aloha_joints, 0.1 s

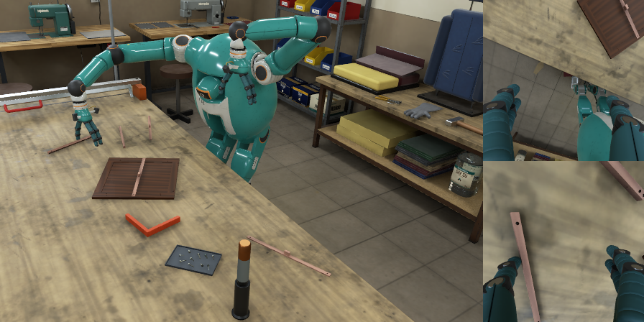R joints 80 68 -71 73 97 -72 -71, 563 -353 30, -1 14 -99, -3 99 14, 126, tips 0 -75 145, 12 73 146, -12 73 146. L joints 20 131 22 121 -46 85 -47, 330 290 339, 0 0 -100, 0 -100 0, 126, tips 0 75 145, 12 -74 147, -12 -74 147. Torso joints 435. Base. Camera 1582 1236 890, -72 -52 -47, -61 79 5
[0.345, 2.289, 0.384, 2.119, -0.794, 1.479, -0.818, 1.00, 0.000, 0.075, 0.145, 0.012, -0.074, 0.147, -0.012, -0.074, 0.147, 1.400, 1.191, -1.244, 1.276, 1.699, -1.257, -1.246, 1.00, 0.000, -0.075, 0.145, 0.012, 0.073, 0.146, -0.012, 0.073, 0.146, 0.435, 0.000, 0.000, 0.000]

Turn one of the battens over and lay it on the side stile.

[0.344, 2.289, 0.384, 2.119, -0.794, 1.479, -0.818, 1.00, 0.000, 0.075, 0.145, 0.012, -0.074, 0.147, -0.012, -0.074, 0.147, 1.399, 1.197, -1.239, 1.270, 1.704, -1.261, -1.259, 1.00, 0.000, -0.074, 0.145, 0.012, 0.072, 0.147, -0.012, 0.072, 0.147, 0.435, 0.000, 0.000, 0.000]
